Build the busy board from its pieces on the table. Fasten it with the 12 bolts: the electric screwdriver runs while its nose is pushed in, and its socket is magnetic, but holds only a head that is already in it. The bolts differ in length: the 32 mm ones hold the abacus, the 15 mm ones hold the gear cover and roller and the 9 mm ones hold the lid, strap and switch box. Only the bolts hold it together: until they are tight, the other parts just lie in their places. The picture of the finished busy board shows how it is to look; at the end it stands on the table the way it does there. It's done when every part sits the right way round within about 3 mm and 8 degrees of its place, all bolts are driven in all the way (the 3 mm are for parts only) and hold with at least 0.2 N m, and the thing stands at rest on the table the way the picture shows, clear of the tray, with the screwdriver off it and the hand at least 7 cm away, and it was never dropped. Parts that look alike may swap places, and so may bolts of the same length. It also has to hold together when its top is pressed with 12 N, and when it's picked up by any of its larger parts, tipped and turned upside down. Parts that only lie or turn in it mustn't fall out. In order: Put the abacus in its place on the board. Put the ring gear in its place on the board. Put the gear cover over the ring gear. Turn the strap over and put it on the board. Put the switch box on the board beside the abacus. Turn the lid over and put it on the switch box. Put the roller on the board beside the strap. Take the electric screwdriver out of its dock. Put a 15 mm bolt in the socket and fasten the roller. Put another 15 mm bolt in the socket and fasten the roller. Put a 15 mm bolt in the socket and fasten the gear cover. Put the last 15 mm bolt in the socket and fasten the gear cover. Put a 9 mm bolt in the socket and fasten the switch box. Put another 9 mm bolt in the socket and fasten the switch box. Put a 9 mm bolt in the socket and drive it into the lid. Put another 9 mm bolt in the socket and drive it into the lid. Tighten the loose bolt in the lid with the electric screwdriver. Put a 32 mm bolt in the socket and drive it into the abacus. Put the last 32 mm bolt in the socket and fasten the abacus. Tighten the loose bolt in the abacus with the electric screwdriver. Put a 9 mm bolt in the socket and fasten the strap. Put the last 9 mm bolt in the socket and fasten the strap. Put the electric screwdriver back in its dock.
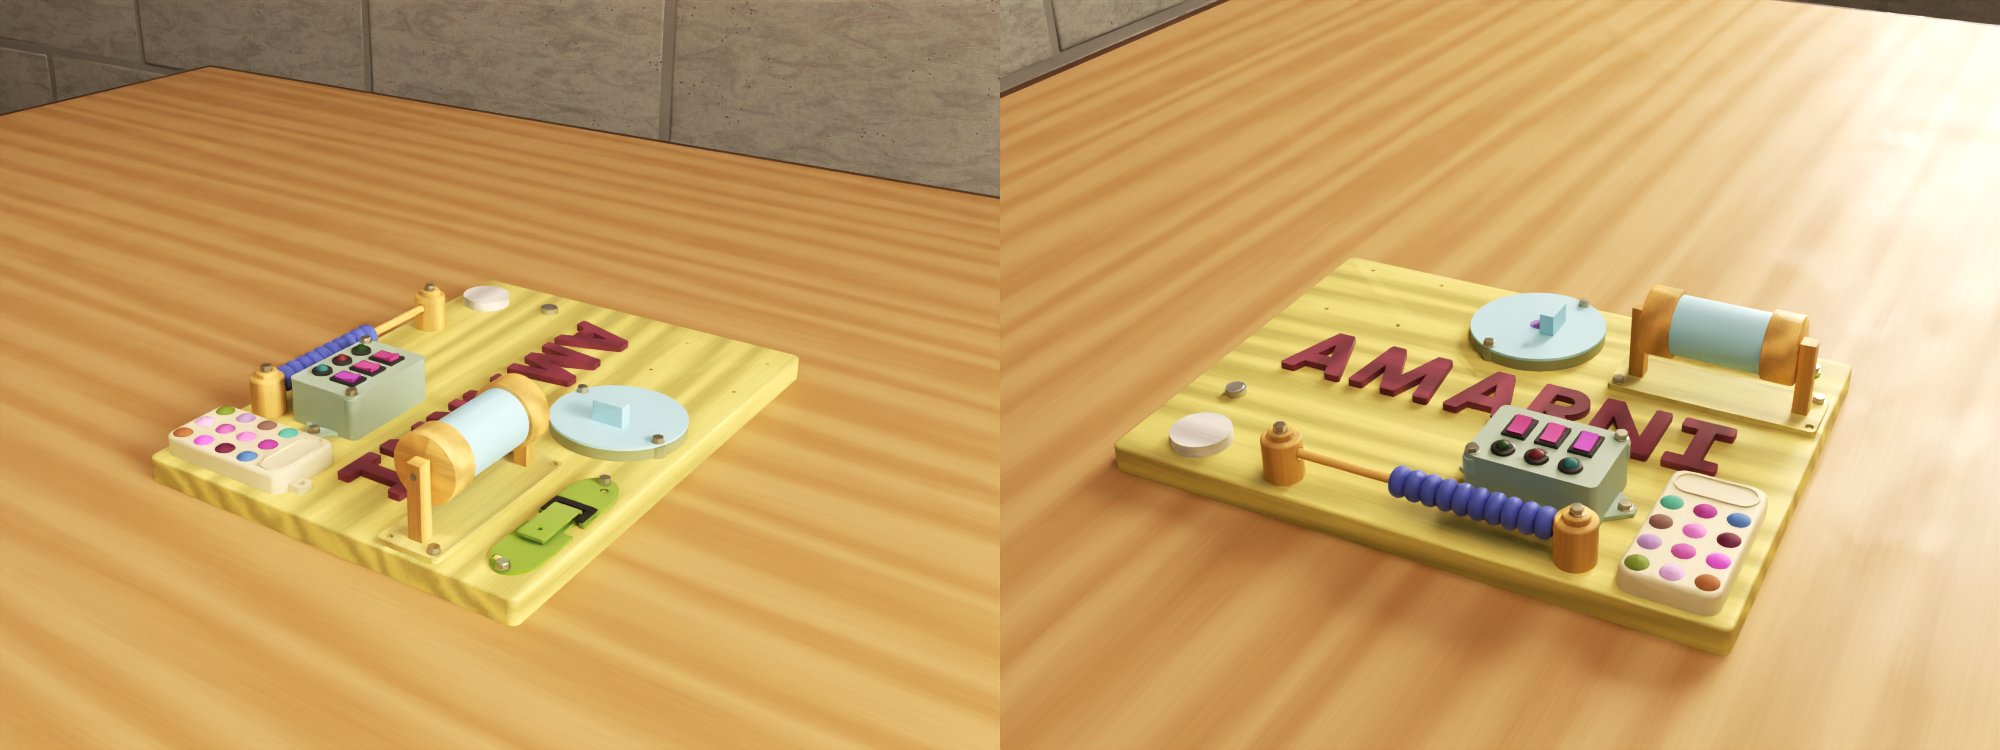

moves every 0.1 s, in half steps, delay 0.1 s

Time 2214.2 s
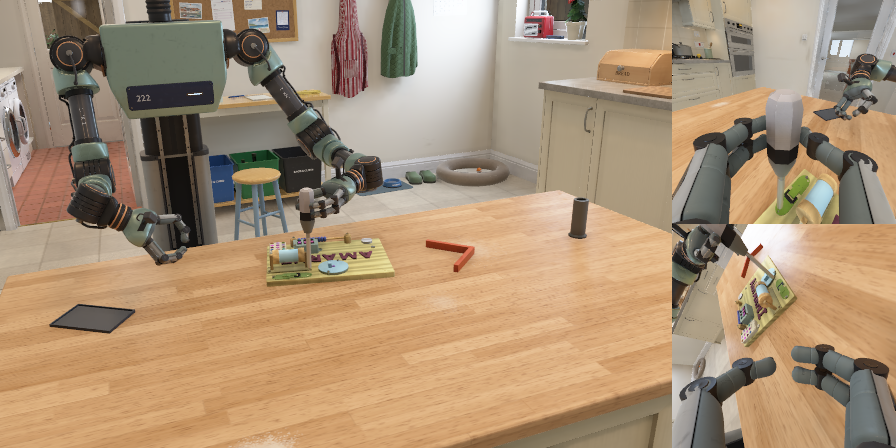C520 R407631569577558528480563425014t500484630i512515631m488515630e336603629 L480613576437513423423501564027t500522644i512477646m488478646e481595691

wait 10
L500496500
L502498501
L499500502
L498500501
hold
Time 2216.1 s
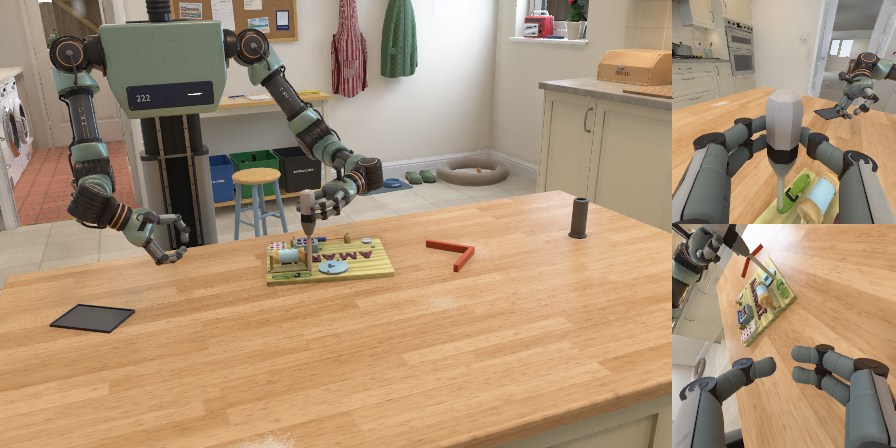C520 R407631569577558528480563425014t500484630i512515631m488515630e336603629 L480614576437513423423501564027t500522644i512477646m488478646e481595690

L498500501
L498500501
L497500503
L497500503
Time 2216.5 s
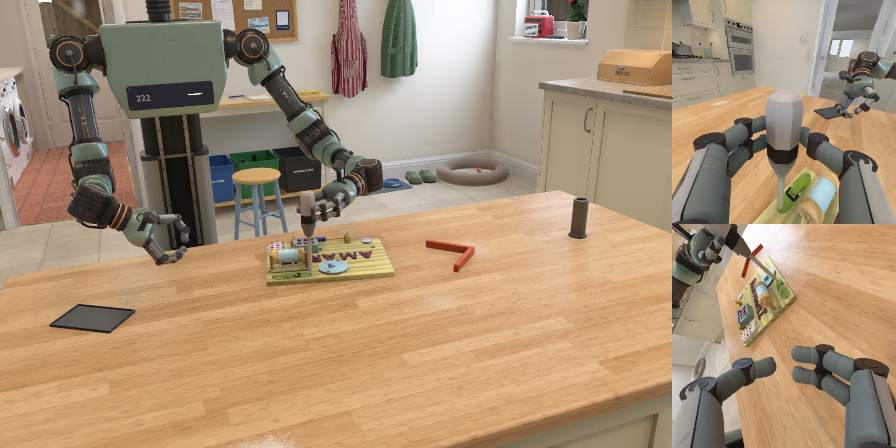C520 R407631569577558528480563425014t500484630i512515631m488515630e336603629 L480615576437513423423501564027t500522644i512477646m488478646e481595690

hold
hold
L499498502
L498500501
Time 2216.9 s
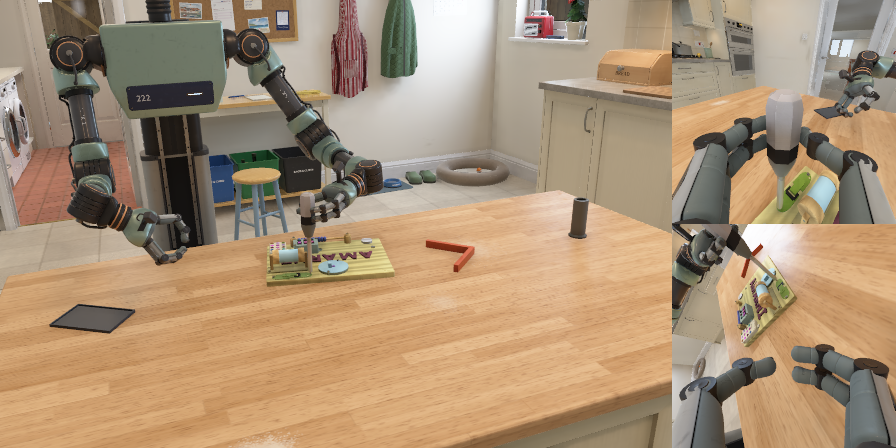C520 R407631569577558528480563425014t500484630i512515631m488515630e336603629 L480615576437513423423501564027t500522644i512477646m488478646e481595690

L498500501
L498500501
L498502501
L498502501
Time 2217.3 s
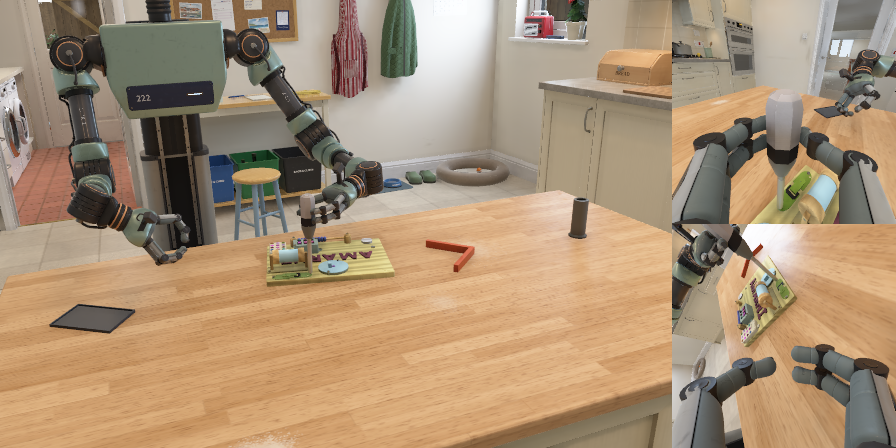C520 R407631569577558528480563425014t500484630i512515631m488515630e336603629 L480616576437513423423501564027t500522644i512477646m488478646e480595690

L498496501
hold
hold
hold
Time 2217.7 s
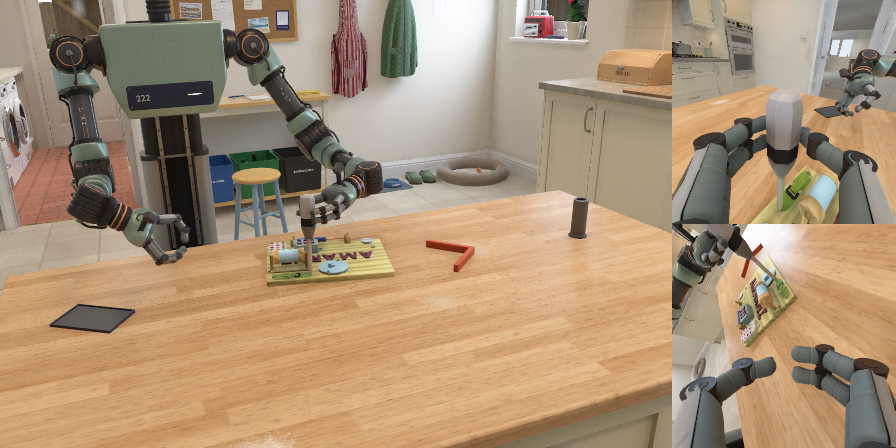C520 R407631569577558528480563425014t500484630i512515631m488515630e336603629 L480616576437513423423501564027t500522644i512477646m488478646e480595690

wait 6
L498500501
L498504501
L498506501
hold
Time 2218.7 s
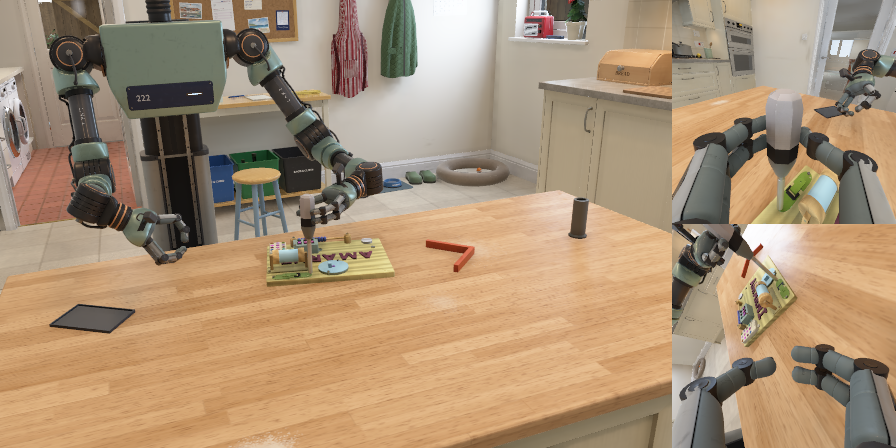C520 R407631569577558527480563425014t500484630i512515631m488515630e336603629 L480617576437513423423501564027t500522644i512477647m488478646e480596689

L499506502
hold
L499506504
hold
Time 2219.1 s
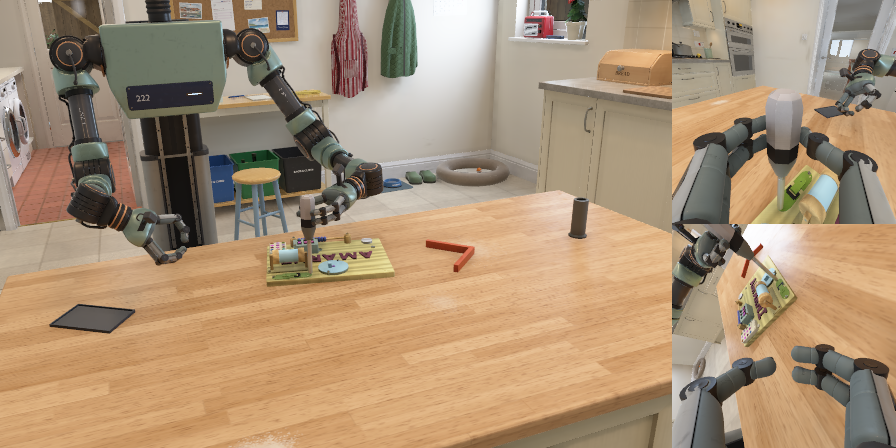C520 R407631569577558527480563425014t500484630i512515631m488515630e336603629 L480617576437513423423501564027t500522644i512477647m488478646e480596689

hold
L498506501
L498508501
hold
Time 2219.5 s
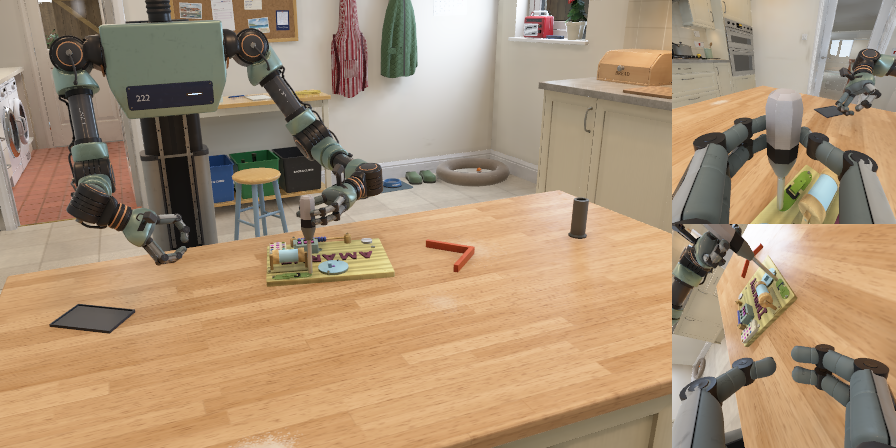C520 R407631569577558527480563425014t500484630i512515631m488515630e336603629 L480617576437513423423501564027t500522644i512477647m488478646e480596689

hold
hold
hold
hold
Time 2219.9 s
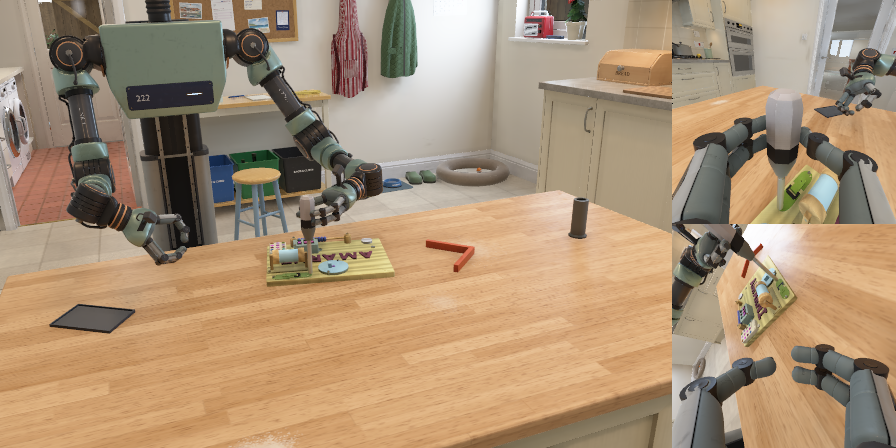C520 R407631569577558527480563425014t500484630i512515631m488515630e336603629 L480617576437513423423501564027t500522644i512477647m488478646e480596689

L499508504
hold
hold
L499506502
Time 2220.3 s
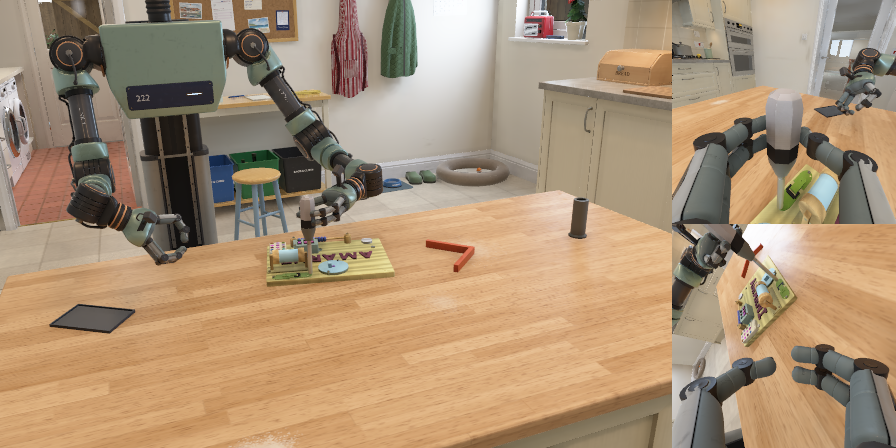C520 R407631569577558527480563425014t500484630i512515631m488515630e336603629 L480617576437513423423501564027t500522644i512477647m488478646e480596689

hold
hold
L497508503
hold
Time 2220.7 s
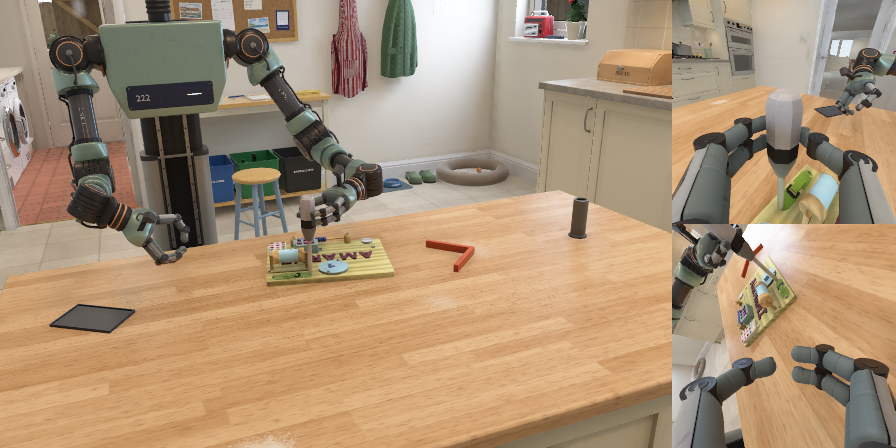C520 R407631569577558527480563425014t500484630i512515631m488515630e336603629 L480618576437513423423501564027t500522644i512477647m488478646e480596689

hold
L499506502
L499508502
hold
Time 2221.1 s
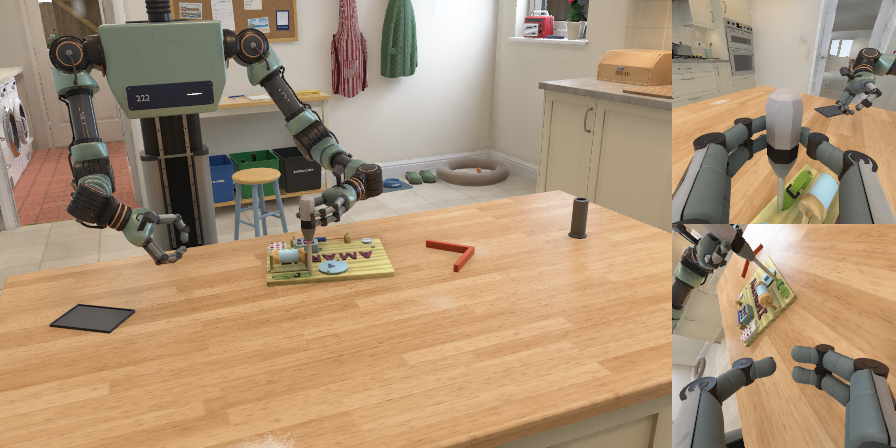C520 R407631569577558527480563425014t500484630i512515631m488515630e336603629 L480618576437513423423501564027t500522644i512477647m488478646e480596689

hold
hold
hold
hold
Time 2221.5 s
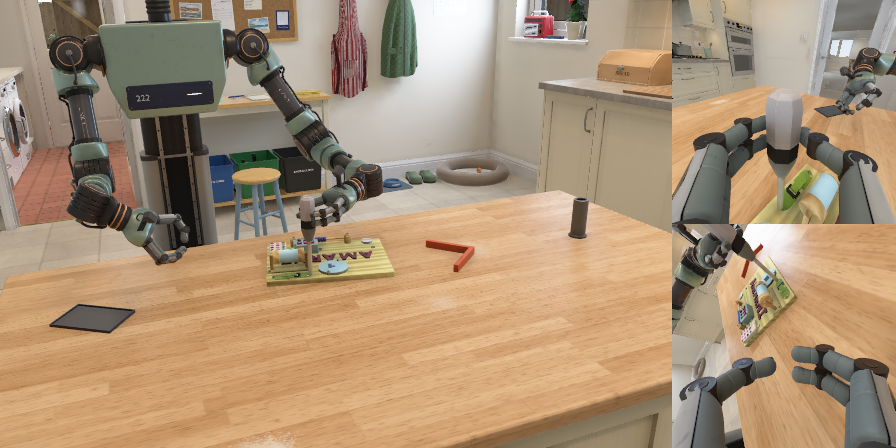C520 R407631569577558527480563425014t500484630i512515631m488515630e336603629 L480618576437513423423501564027t500522644i512477647m488478646e480596689

hold
L499508504
hold
hold
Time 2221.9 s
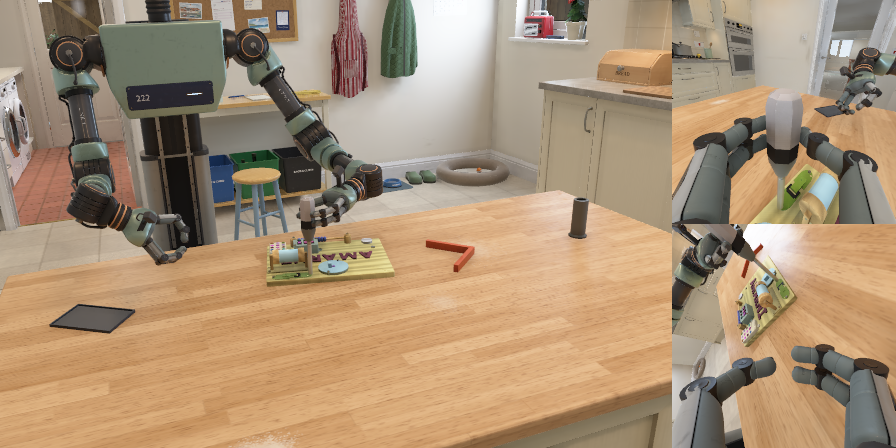C520 R407631569577558527480563425014t500484630i512515631m488515630e337603629 L480618576437513423423501564027t500522644i512477647m488478646e480596689

hold
L499508502
hold
hold
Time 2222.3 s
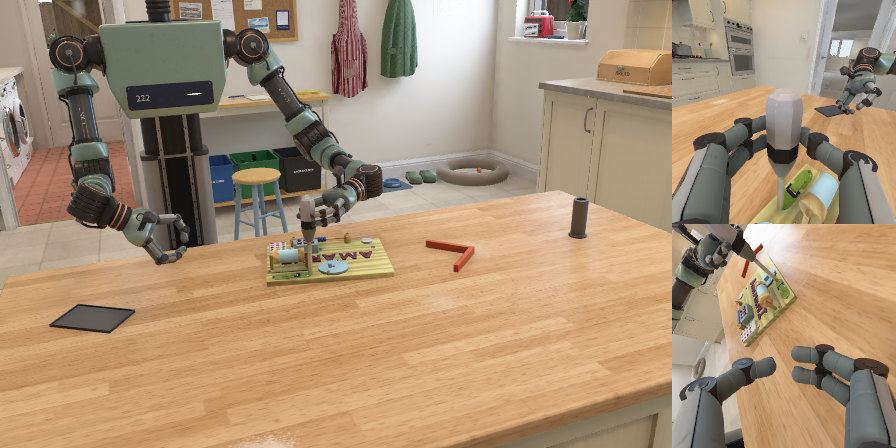C520 R407631569577558527480563425014t500484630i512515631m488515630e336603629 L480618576437513423423501564027t500522645i512478646m488478646e480596689

Lt500467483i500524490m500523491
Li500523491m500523492
L499508504i500524490m500524491
Li500525490
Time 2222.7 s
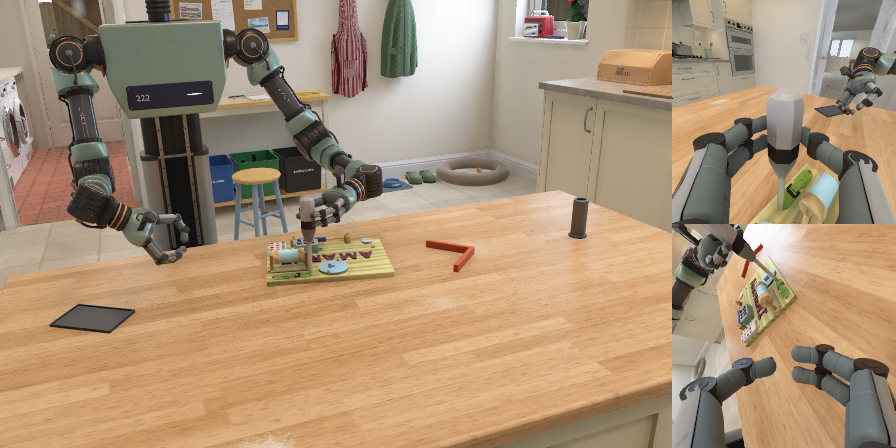C520 R407631569577558527480563425014t500484630i512515631m488515630e337603629 L480618576437513423423501564027t500522645i512478646m488478646e479596689

Lt500469484m500525490
hold
hold
hold
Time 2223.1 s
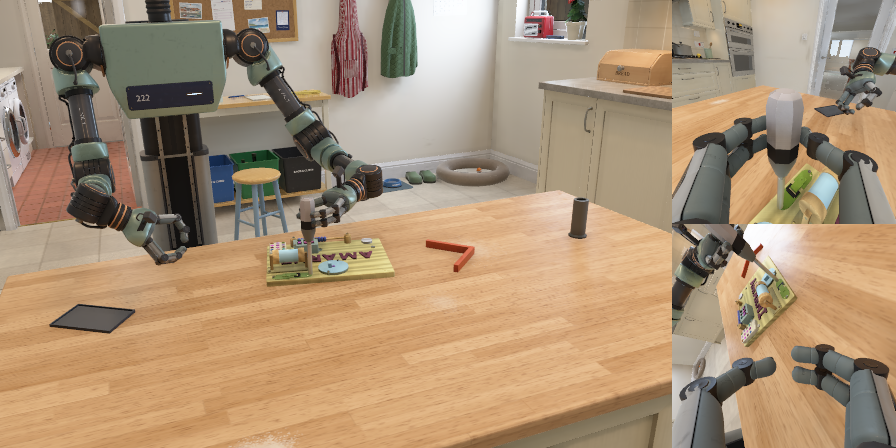C520 R407631569577558527480563425014t500484630i512515631m488515630e337603629 L480618576437513423423501564027t500522644i512477646m488478646e479596689

hold
hold
hold
hold
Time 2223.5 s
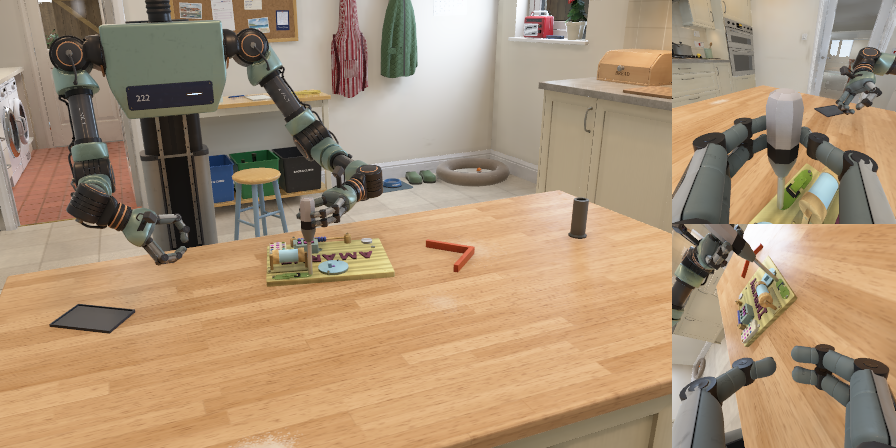C520 R407631569577558527480563425014t500484630i512515631m488515630e337603629 L480618576437513423423501564027t500522644i512477646m488478646e479596689

hold
hold
L498504501500496500500
L497500503500492500500
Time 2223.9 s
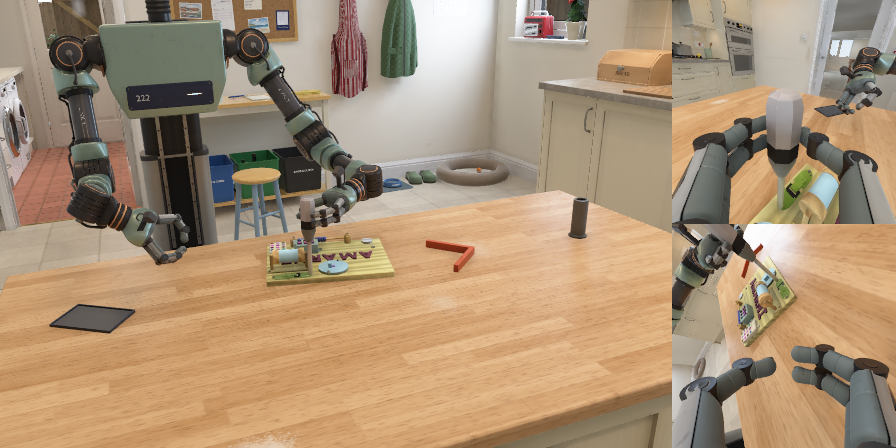C520 R407631569577558527480563425014t500484630i512515631m488515630e337603629 L480618576437513423423501563027t500522644i512477646m488478646e479596689

L499498504502492501500
L499496504502490501500
L497496503501490498500
L497498503500492500500
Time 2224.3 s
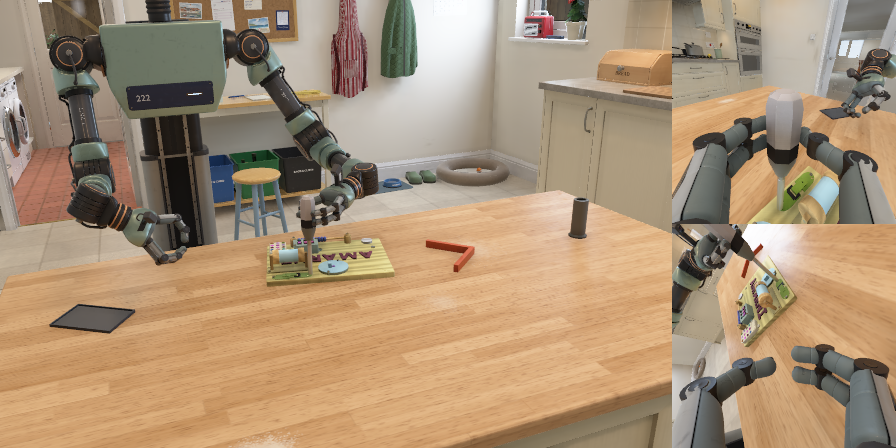C520 R407631569577558528480563425014t500484630i512515631m488515630e337603629 L480617576443513419419501558027t500522644i512477646m488478646e479596692

hold
L498496501500504500500
L498496501500508500500m500526490
L500496500500508500500
